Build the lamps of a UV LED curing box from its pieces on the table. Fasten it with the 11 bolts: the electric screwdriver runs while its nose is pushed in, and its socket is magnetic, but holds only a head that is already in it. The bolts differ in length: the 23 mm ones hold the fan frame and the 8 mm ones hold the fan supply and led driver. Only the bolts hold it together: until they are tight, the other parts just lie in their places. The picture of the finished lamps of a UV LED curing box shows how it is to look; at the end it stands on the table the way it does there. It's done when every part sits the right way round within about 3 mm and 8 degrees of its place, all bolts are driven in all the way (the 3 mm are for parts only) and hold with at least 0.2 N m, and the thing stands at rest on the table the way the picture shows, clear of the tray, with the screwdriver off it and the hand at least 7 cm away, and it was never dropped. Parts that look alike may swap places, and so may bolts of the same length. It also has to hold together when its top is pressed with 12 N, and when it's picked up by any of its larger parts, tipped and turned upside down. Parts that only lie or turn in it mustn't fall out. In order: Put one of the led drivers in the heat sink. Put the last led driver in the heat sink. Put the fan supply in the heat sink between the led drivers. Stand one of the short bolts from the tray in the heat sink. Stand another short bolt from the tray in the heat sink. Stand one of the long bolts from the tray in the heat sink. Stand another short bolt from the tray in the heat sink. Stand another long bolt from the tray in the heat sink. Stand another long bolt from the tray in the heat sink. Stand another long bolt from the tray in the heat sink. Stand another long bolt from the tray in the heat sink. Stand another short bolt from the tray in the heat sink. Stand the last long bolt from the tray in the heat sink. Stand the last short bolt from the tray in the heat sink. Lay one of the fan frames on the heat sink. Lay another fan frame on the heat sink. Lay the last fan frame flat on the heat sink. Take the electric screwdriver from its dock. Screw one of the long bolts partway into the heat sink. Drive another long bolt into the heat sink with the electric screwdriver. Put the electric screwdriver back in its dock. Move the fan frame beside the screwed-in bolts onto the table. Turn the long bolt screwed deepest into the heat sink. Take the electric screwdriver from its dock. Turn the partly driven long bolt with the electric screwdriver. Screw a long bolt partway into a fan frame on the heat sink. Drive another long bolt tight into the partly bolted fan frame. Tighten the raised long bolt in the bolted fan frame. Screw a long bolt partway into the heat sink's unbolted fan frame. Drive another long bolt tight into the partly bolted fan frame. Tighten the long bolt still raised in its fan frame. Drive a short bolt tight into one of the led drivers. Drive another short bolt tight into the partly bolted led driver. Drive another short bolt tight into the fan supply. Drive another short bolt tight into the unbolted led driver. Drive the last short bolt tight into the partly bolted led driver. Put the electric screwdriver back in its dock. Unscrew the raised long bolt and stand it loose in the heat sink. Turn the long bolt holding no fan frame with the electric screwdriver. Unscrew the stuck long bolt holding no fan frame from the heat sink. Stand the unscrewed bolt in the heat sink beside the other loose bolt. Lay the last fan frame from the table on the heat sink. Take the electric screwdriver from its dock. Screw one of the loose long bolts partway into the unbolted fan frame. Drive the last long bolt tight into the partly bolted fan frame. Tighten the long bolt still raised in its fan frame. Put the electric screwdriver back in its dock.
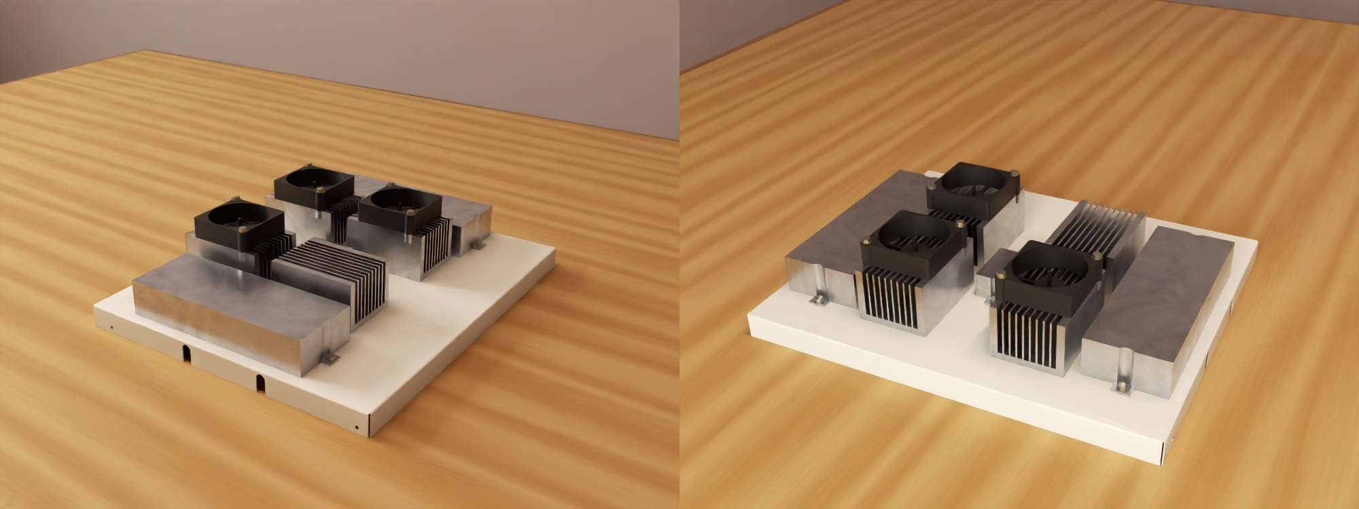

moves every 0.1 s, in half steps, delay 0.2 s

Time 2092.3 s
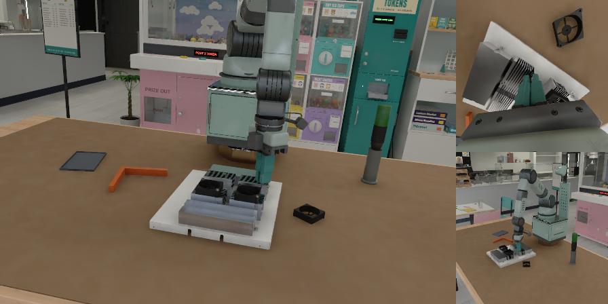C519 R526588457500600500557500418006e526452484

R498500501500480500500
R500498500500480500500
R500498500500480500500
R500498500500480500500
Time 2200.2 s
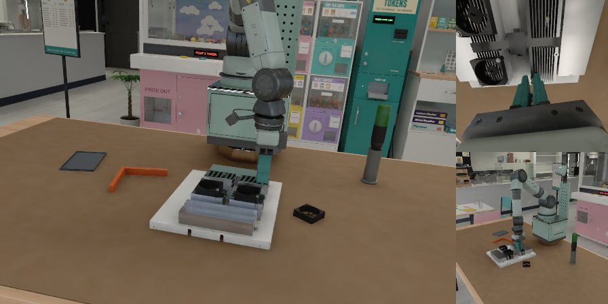C519 R526587456500600500527500596011e506453483

R500500500502602499500
R502500499502604499500
R500500500500602500500
R500500500500602500500
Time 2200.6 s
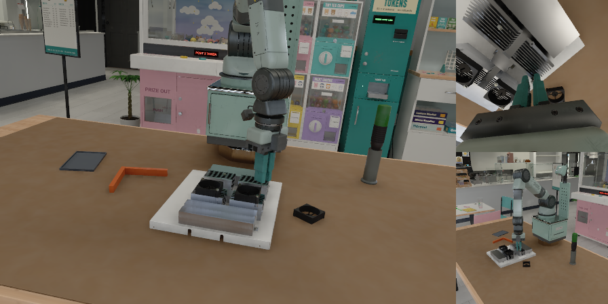C519 R526587456500600500584500554011e513452483

R500500500500602500500
R500500500500602500500
R501500502500600500500
R500500500500602500500
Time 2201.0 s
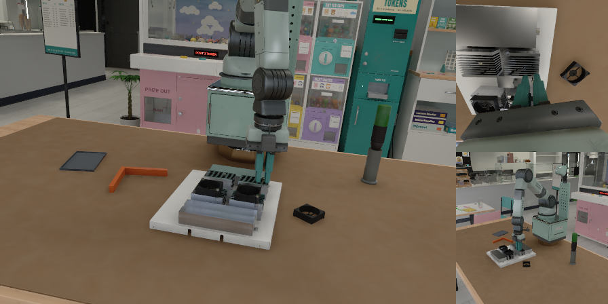C519 R526587456500600500598500482011e519452484

R500500500500602500500
R500500500500602500500
R500500500500602500500e521500503
R500500500500602500500
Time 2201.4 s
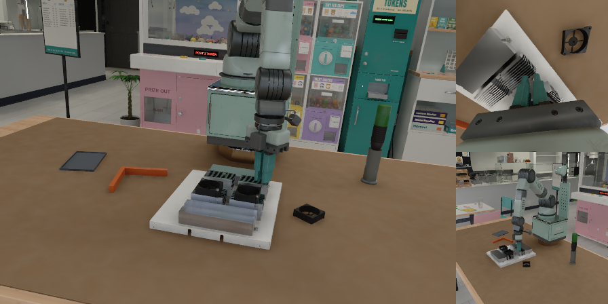C519 R526587456500600500561500421011e525452485

R500500500500602500500
R500500500500602500500
R500500500500604500500
R500500500500602500500
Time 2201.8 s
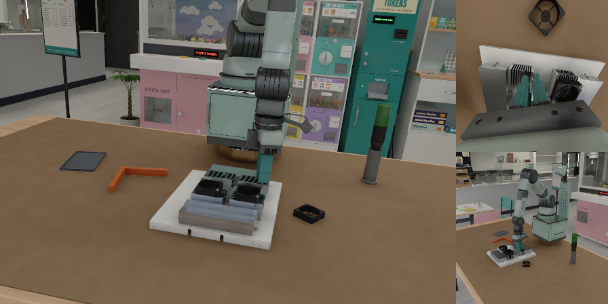C519 R526587456500600500492500400011e531452485

R500502500500598500500
R500502500500584500500
R500500500500572500500
R501498502500566500500
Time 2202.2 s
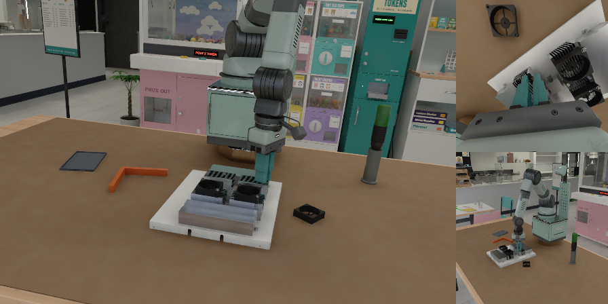C519 R526587456500600500429500430011e537453486

R500498500500554500500
R500500500500530500500
R500500500500510500500
hold
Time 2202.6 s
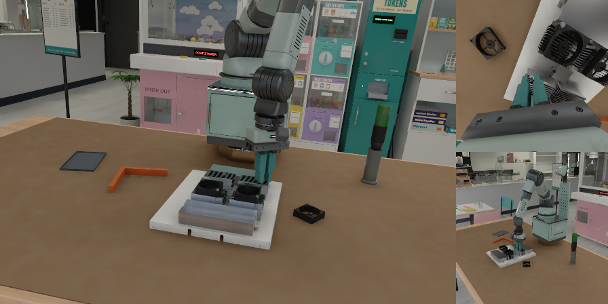C519 R526587456500600500406500466011e541454487

R500500500
hold
hold
hold
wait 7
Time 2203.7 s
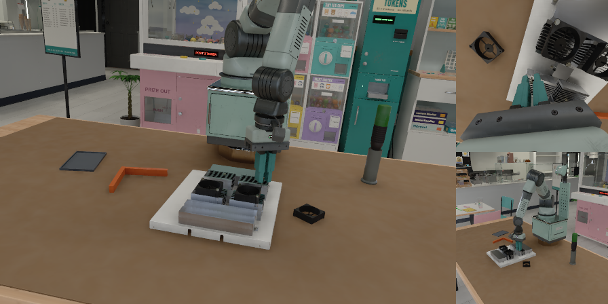C519 R526587456500600500405500468011e542454487

hold
hold
R500500500500500500489
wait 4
R500500500500490500500
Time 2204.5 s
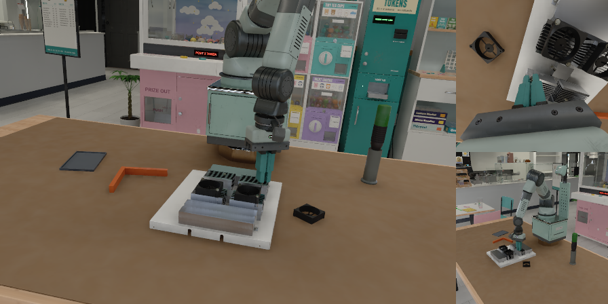C519 R526587456500600500405500468006e541454487

R500500500500476500500
R500500500500458500500
R500500500500442500500
R500500500500424500500
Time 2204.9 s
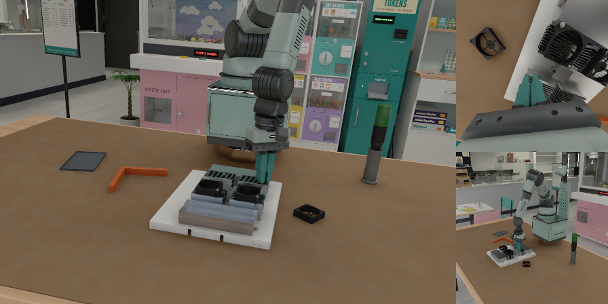C519 R526587456500600500412500453006e540454487

R498500501500410500500
R500500500500400500500
R500500500500400500500
R500500500500396500500
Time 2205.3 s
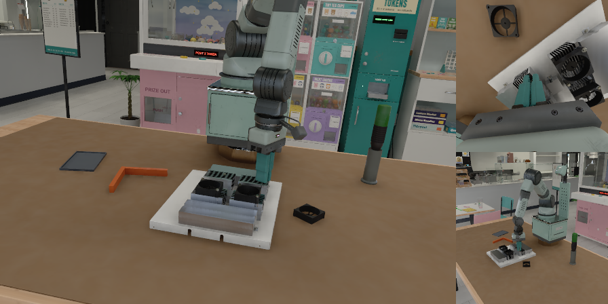C519 R526587457500600500455500411006e534452486

R499500498500398500500
R499500498500398500500
R499500498500398500500
R499500498500396500500
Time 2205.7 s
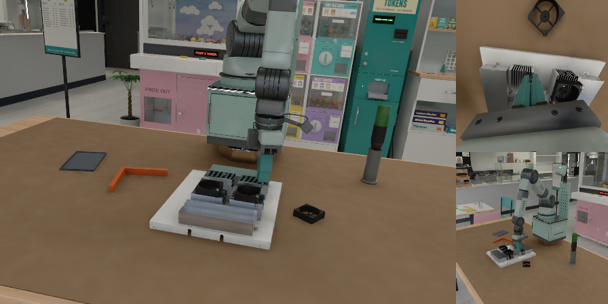C519 R526587457500600500527500404006e528452485

R499500498500396500500
R499500498500398500500e466500496
R499500498498398501500
R499500498498398501500
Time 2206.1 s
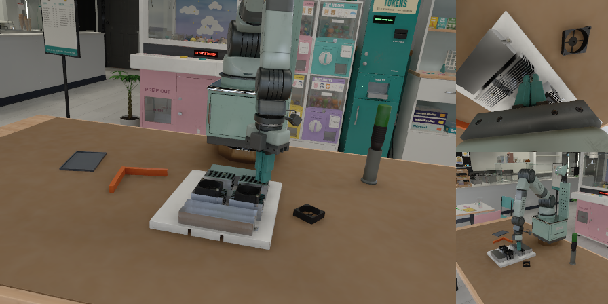C519 R526587457500600501585500448006e521452484

R499500498500398500500
R499500498500396500500
R497500499500398500500
R497500499500398500500
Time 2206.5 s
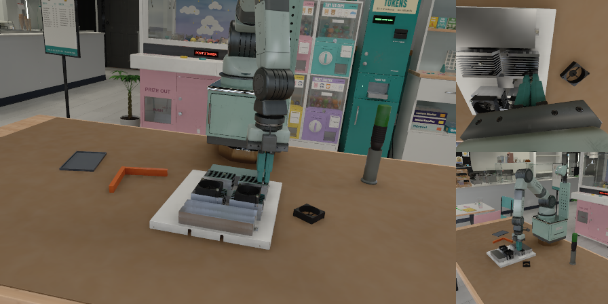C519 R526587457500600501598500519006e515452483

R498500501500396500500
R498500501500398500500
R498500501500400500500
R498500501500398500500
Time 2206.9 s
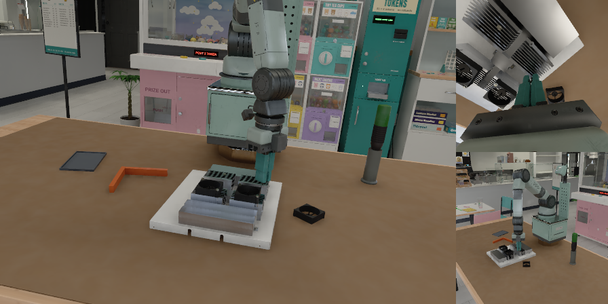C519 R526587457500600500560500580006e509453483

R498500501500398500500
R498500501500398500500
R498500501501398502500
R498500501501400502500
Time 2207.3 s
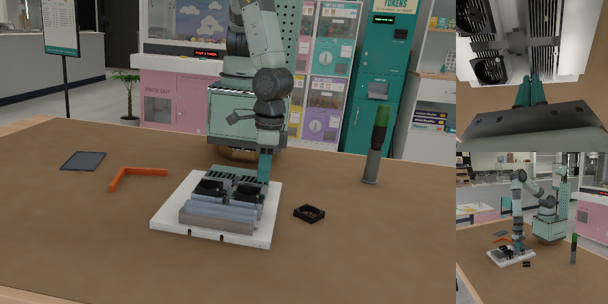C519 R526587457500600500490500600006e501455482

R498502501500398500500
R497502499500398500500
R498502501500396500500e456520499
R498502501500398500500
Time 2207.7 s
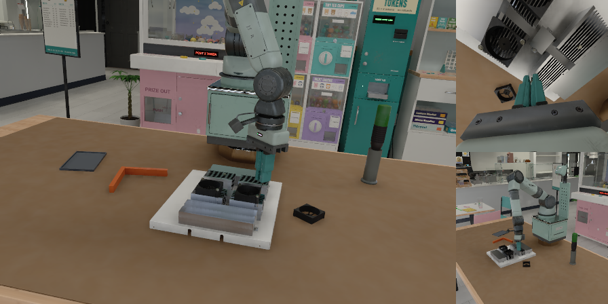C519 R526587457500600500426500568006e493458482

R497502499500398500500
R497502499501408502500
R497502499501418502500
R496502501500432500500
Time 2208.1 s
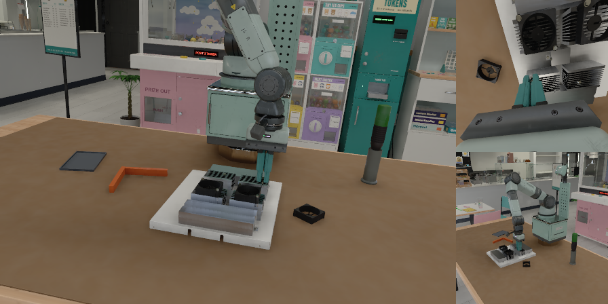C519 R526587456500600500400500503006e486462482

R496500501500438500500
R496500501500456500500
R496500501501480502500
hold
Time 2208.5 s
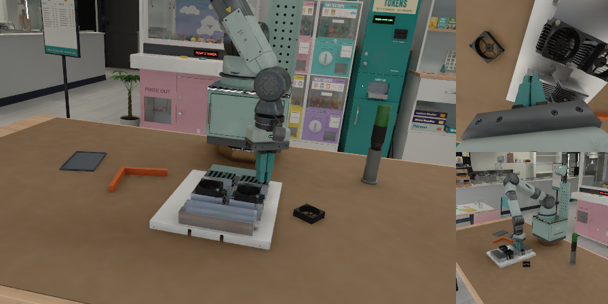C519 R526587456500600499408500460006e482464482

hold
hold
hold
hold
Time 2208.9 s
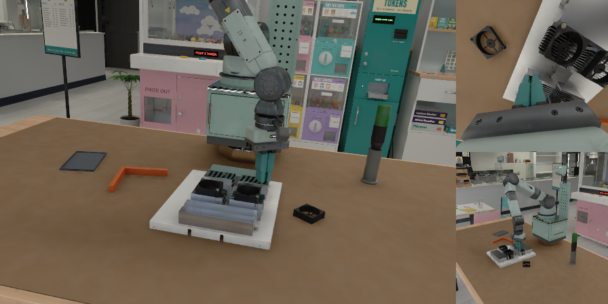C519 R526587456500600500409500458006e482464482

hold
hold
R496502501501502502514
R496502501501502502505
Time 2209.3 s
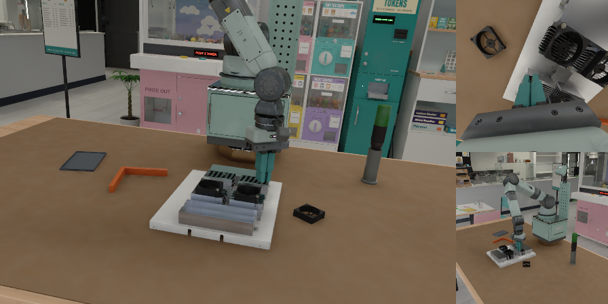C519 R526587456500600500409500458006e482464482

hold
hold
R501500502501504502500
R501500502500514500500
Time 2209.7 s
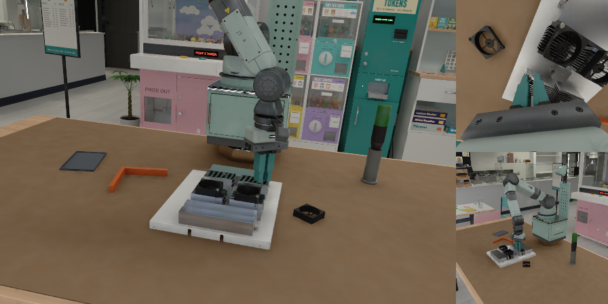C519 R525587456500600500409500458011e482464482

R502500499500528500500
R500500500500544500500e507494500
R501498502500560500500
R501500502500578500500
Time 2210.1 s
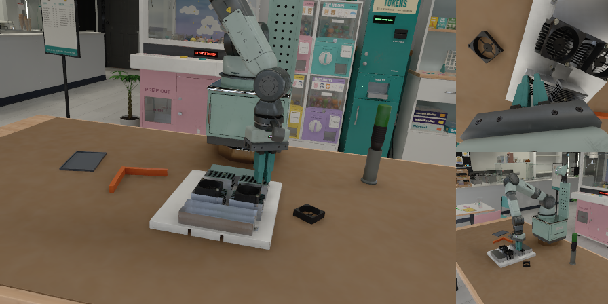C519 R526587456500600500403500476011e483463482

R501500502500596500500
R500500500500602500500
R500500500500602500500
R500500500500602500500
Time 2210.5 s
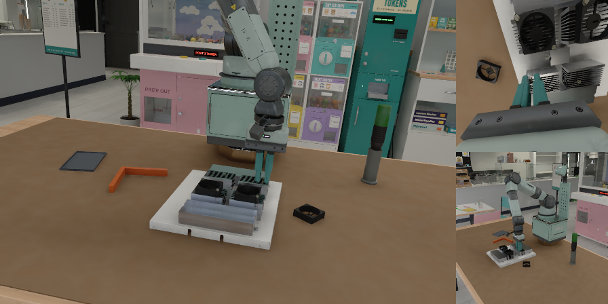C519 R526587457500600500408500539011e489460482

R500500500500602500500
R500500500500602500500e532488500
R502498499500604500500
R500500500500604500500
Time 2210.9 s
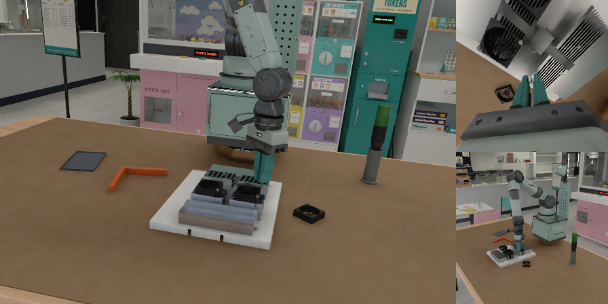C519 R526587457500600500457500590011e496456482

R500500500500602500500
R500500500500602500500
R500500500502602499500
R500500500502602499500
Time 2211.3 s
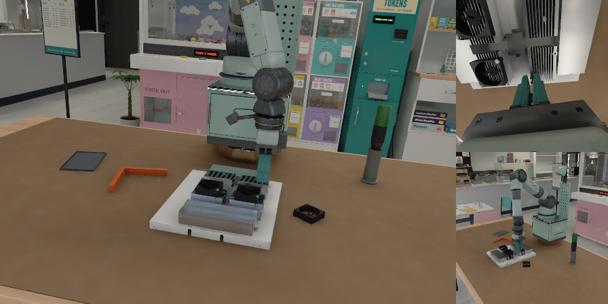C519 R526587457500600500530500595011e505454483

R499500498500602500500
R500500500501604502500
R500500500500604500500
R500500500500602500500
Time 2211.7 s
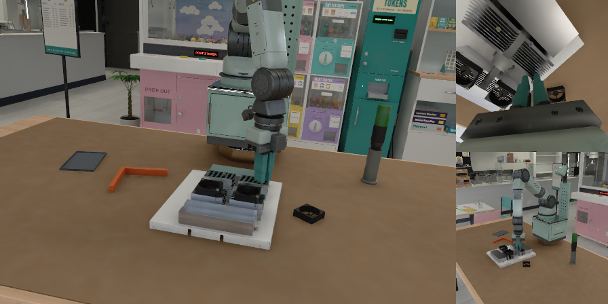C519 R526587457500600500586500551011e512452483

R500500500500602500500
R500500500500600500500
R498500501500604500500
R500500500500604500500
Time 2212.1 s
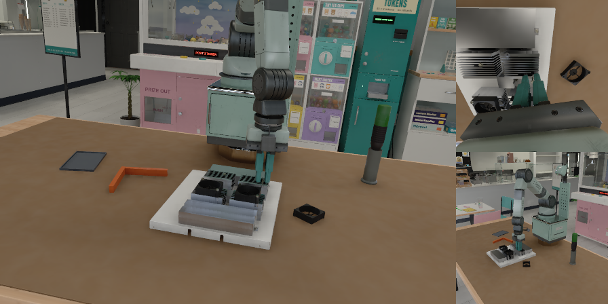C519 R526587456500600500598500480011e518452484

R500500500500602500500
R502500499500604500500
R500500500500604500500
R502500499500602500500
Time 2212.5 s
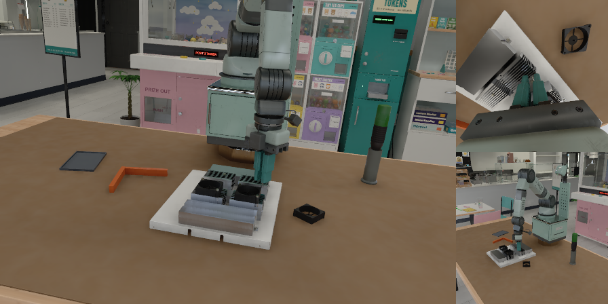C519 R526587457500600500558500419011e524452484

R501500502500602500500
R501500502500602500500
R500500500500602500500
R500500500500600500500e527504504
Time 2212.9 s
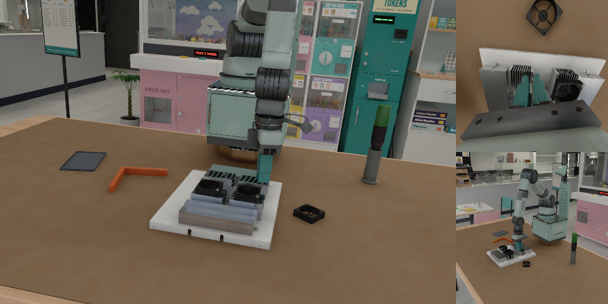C519 R526587457500600500488500401011e530452485

R500500500500602500500
R500500500500590500500
R500500500500578500500
R500500500500566500500
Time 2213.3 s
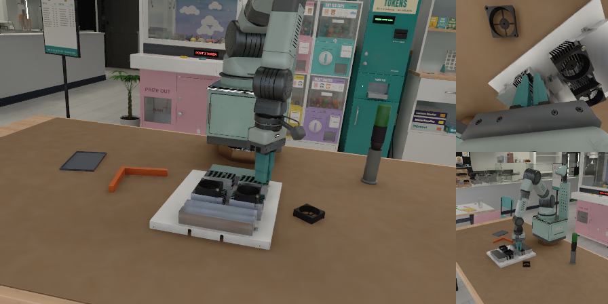C519 R526587457500600500426500433011e536453486

R500500500500558500500
R499500498500536500500
R500500500500516500500
hold
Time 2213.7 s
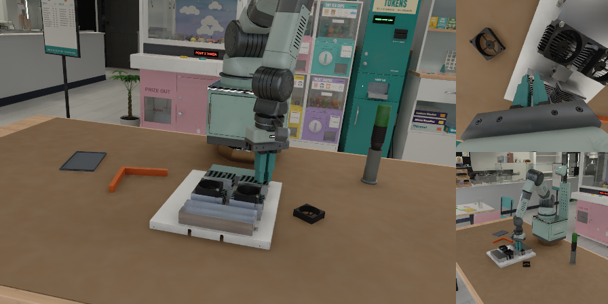C519 R526587456500600500406500467011e541454487

hold
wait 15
R500498500500500500489
hold
hold
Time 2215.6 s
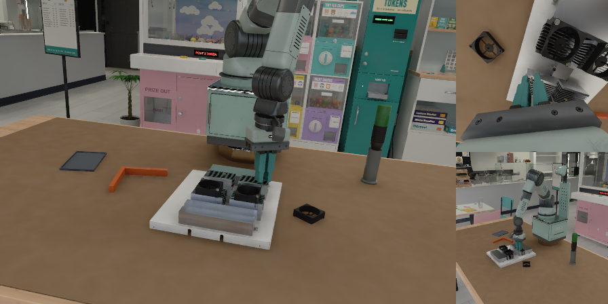C519 R526587456500600500405500468011e541454487

R499500498
R499500498500498500500
R499500498500488500500
R499500498498474501500
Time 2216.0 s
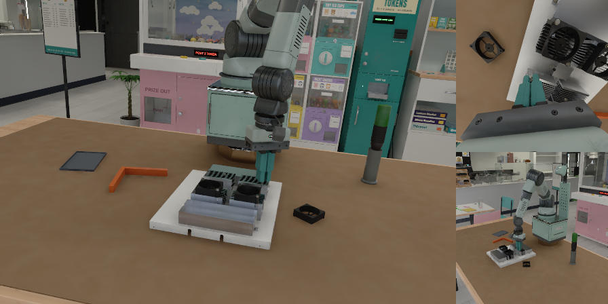C519 R526587456501600500405500468006e541454487

R499500498498454501500
R499500498500438500500
R499500498500420500500
R500500500500408500500
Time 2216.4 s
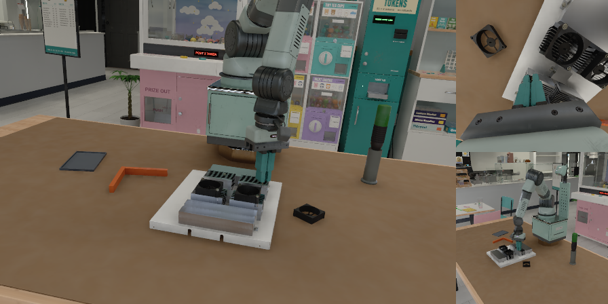C519 R526587456500600500416500446006e538453487

R500500500498398501500
R500500500500396500500
R500500500500398500500
R500500500500398500500
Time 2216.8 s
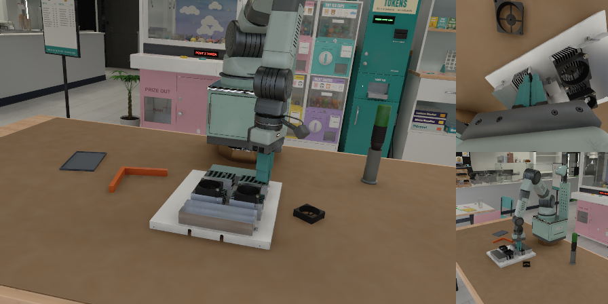C519 R526587456500600500468500405006e532452486

R500500500500398500500
R500500500500398500500
R500500500500398500500
R500500500500398500500
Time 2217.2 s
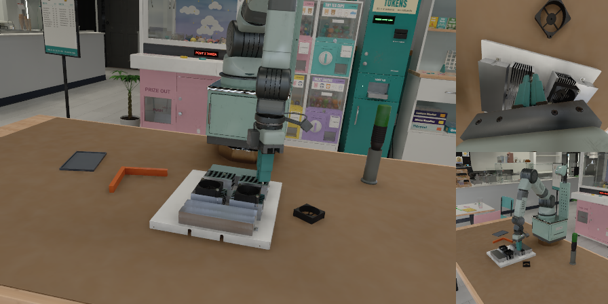C519 R526587457500600500539500408006e526451485

R498500501500398500500
R498500501500396500500e463500496
R498500501500396500500
R499500498501398502500
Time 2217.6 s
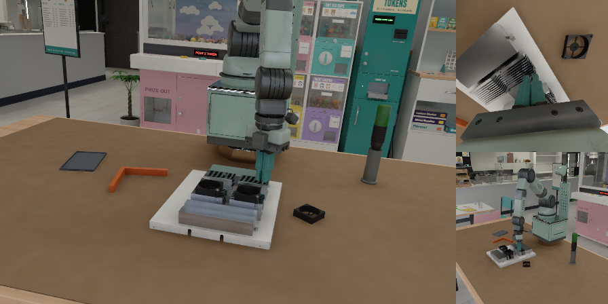C519 R526587457500600500591499459006e519451484

R499500498501398502500
R500500500500398500500
R497500499500396500500
R497500499500398500500
